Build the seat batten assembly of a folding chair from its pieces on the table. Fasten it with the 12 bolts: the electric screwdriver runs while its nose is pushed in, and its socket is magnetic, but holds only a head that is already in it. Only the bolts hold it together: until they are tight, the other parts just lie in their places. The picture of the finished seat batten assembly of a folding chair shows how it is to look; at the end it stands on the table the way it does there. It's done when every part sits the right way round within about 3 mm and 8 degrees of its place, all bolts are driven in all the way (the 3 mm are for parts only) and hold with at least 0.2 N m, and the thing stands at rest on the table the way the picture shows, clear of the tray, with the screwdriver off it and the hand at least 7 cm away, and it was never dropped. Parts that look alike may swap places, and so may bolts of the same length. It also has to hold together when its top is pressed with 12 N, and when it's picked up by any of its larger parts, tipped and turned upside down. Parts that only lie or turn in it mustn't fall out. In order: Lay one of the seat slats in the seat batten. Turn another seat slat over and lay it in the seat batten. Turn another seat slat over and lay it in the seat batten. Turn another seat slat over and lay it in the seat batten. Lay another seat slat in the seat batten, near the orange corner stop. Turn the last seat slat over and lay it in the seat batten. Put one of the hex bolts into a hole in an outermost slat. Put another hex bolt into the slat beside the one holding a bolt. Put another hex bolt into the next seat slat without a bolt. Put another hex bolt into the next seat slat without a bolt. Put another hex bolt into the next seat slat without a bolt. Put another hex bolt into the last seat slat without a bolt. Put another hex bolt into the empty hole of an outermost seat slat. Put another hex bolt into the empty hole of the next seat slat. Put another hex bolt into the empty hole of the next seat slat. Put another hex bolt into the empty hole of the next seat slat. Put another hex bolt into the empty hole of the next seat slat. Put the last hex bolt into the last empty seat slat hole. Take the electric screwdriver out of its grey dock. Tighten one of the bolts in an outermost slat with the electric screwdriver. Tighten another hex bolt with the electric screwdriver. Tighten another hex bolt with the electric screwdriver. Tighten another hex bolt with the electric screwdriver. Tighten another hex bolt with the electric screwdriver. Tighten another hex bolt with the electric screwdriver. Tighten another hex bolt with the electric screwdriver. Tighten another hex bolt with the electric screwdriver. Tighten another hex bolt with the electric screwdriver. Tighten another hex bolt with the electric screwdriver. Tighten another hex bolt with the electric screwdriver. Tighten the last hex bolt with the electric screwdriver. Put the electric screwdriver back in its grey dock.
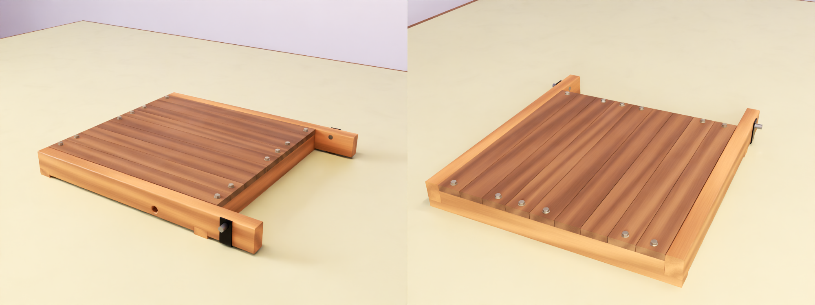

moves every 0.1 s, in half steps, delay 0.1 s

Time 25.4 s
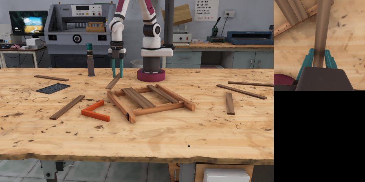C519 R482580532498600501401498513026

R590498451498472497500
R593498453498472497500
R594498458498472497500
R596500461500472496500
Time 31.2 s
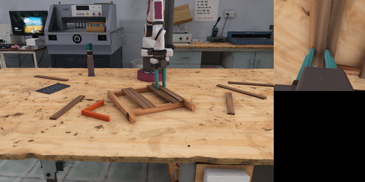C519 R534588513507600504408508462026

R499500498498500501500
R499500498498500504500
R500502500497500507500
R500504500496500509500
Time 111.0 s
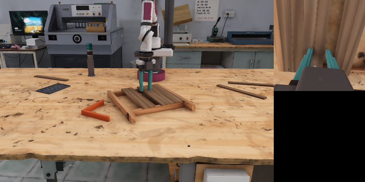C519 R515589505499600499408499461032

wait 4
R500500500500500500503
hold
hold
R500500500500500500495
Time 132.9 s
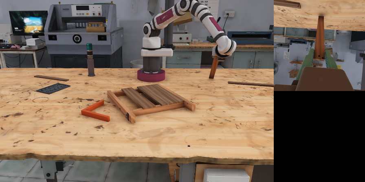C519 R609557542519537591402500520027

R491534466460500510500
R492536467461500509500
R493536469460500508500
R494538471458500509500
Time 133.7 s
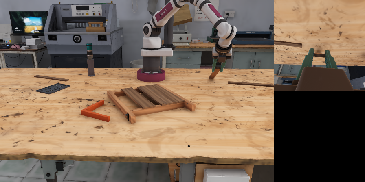C519 R606573529511582557402499521027

R495542480458498509500
R496542481461498509500
R497544483461500509500
R496548486460500508500
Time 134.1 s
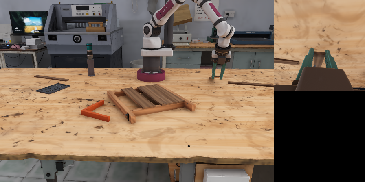C519 R605582525505595532402499521027

R497548488460500508500
R498546489465500507500
R499544494471500506500
R500538496483500503500
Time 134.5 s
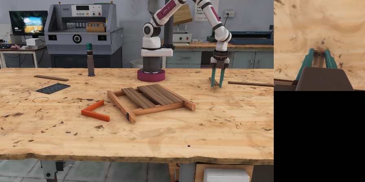C519 R604592522500600506402499521027

R499528498
R499516498497500499500
hold
R500500500
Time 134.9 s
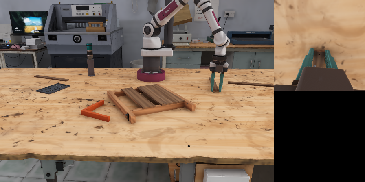C519 R604597522500600500402500521027

hold
R500500500501500502514
R500500500501500502513
hold
hold
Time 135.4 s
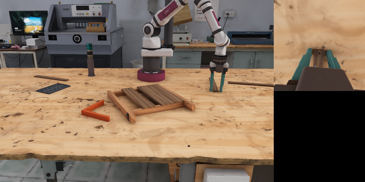C519 R604597522499600500402499521041

hold
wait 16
R501498506
R505494520
R509490539
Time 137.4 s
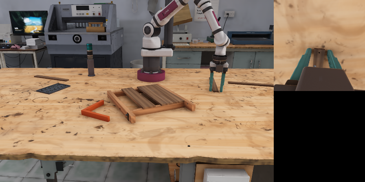C519 R604596523499600500402499521040

R513490560
R516496577
R519498586
R520500591
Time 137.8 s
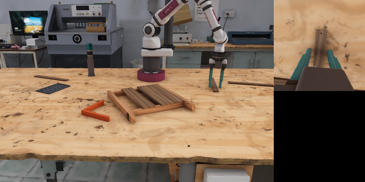C519 R607595536499600500402499521040

R520500591502500499500
R520500591
R518502585
R515504572
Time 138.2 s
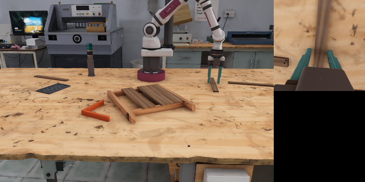C519 R612595555499600499402499521040

R513504553
R509504534
R505504516
R500502504502502499494
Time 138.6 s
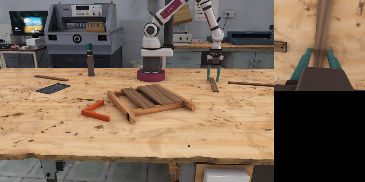C519 R614596565499600500402499521040

R500500500
hold
R500500500500500500494
hold
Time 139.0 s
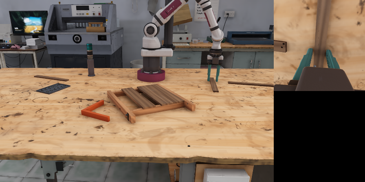C519 R614596565499600500402499522028

R500500500500500500494
hold
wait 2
R500500500500498500494
hold
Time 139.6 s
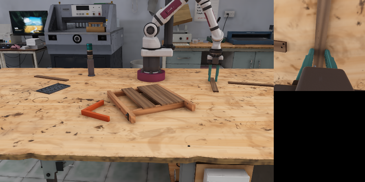C519 R614596565499600500402499522026

R500500500500500500500
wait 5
R500484500
R500464500
R489442493500498500500
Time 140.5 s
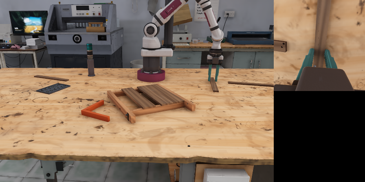C519 R614595565500600500402500522026

R472430484501496502500
R449444470501492502500
R425472456499488503500
R413492447499486503500
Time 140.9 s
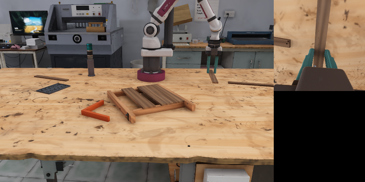C519 R608582562500600501402500519026

R410496447499484503500
R410498447498484504500
R408500448498486504500
R407500446498486504500
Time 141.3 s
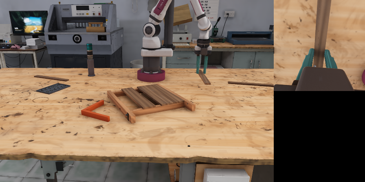C519 R590581551501600501400500508026

R407498446498484504500
R407498446498484504500
R407500446498486504500
R407500446498486504500
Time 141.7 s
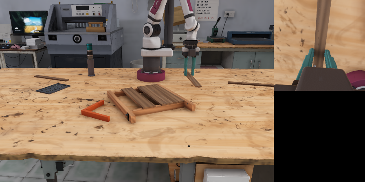C519 R571580540501600501400501497026

R409498445498484504500
R410498447498484504500
R407498446498486504500
R407500446498486504500
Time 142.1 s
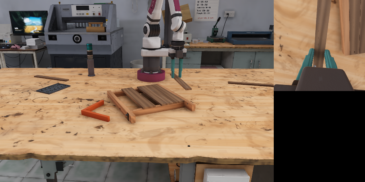C519 R553580528501600501401501486026

R407500446498484504500
R407498446499484505500
R407498446499486505500
R407500446498486504500
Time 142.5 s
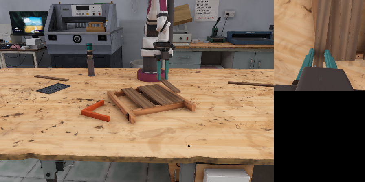C519 R534580517501600501403501475026

R407500446499484503500
R414506449499486503500
R422518456498488504500
R447528469498492504500
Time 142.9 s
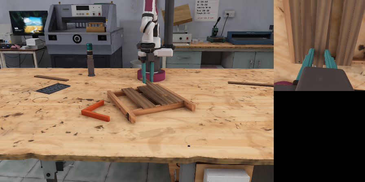C519 R516580506501600501406501465026

R473534486
R491526496499498503500
hold
hold
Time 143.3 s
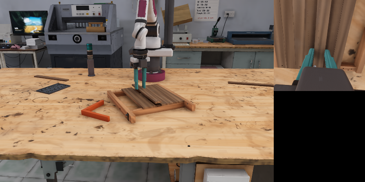C519 R508586502500600500408500462026

hold
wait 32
R499502498498500504500
R499506498495500510500
R499506498494500513500
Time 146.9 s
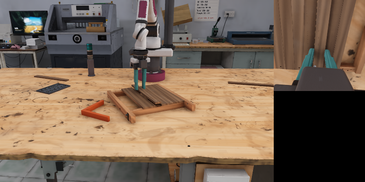C519 R508587502497600499408497461026

R499504498495500510500
R500504500499500505500
R500506500499500503500
R502504499
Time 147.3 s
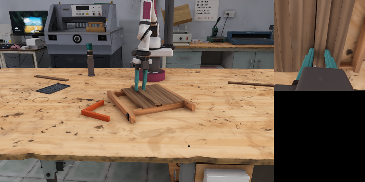C519 R508588502491600496408490461026

R503502501
R504500502
hold
R503500501501500497500
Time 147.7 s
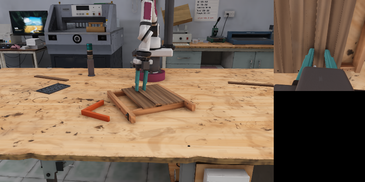C519 R509588502491599496408490462026

R500502500503500493500
R500502500504500491500
R500504500504500491500
R499504498503500493500
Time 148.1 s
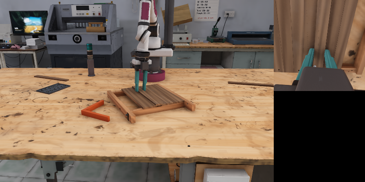C519 R509588502495600498408495461026

R500502500501500495500
R500502500501500497500
R500502500502500499514
R498502501500500500506
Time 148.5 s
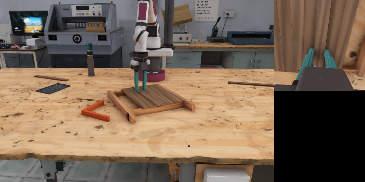C519 R509589502499600500408499461026

hold
R500502500
hold
hold
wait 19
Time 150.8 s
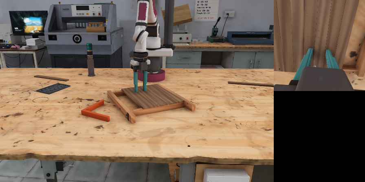C519 R509589502499600500408499461032

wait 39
R498496501
R497478502500502500500
R488464507500508500508
R466464521500520500500
R446476535500530500500
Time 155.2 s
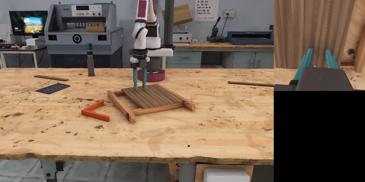C519 R507585503499600499407499463032

R434490542500536500500
R432500546501538502500
R429502545501538502500
R429502545503538501500
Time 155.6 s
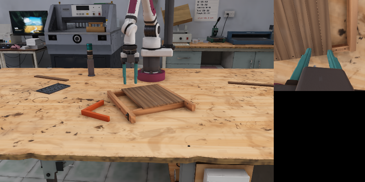C519 R495582511500600499401499487040

R429502545503538501500
R429504545502540503500
R430504547502540503500
R432502546501538502500
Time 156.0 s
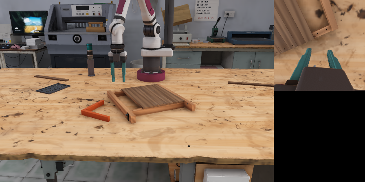C519 R480582520500600499401500515040

R429502545501538502500
R429502545501538502500
R429502545504540502500
R429504545504540502500
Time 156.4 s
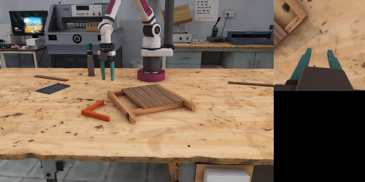C519 R465583530500600499409500541040

R429504545501538502500
R429502545501538502500
R429502545501538502500
R429502545501538502500
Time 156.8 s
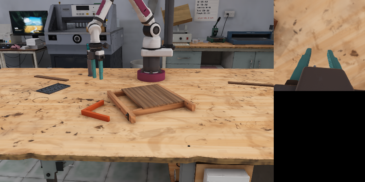C519 R451583539500600500424500565040

R429502545501540502500
R430504547502540503500
R429504545502538503500
R429502545501538502500
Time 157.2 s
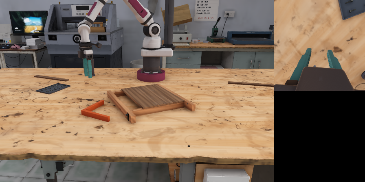C519 R436584549500600500445500584040

R429502545501540502500
R429502545501538502500
R429504545501538502500
R427504546501538502500
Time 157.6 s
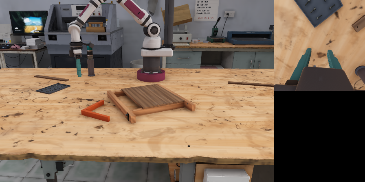C519 R422584558501600500470500595040

R429502545501538502500
R429502545501538502500
R429504545501540502500
R429504545501540502500
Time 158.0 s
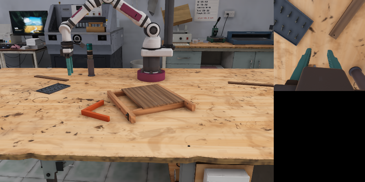C519 R407584568501600500497500600040

R429504545502538503500
R429504545502538503500
R432510543501536502500
R442518535501532502500
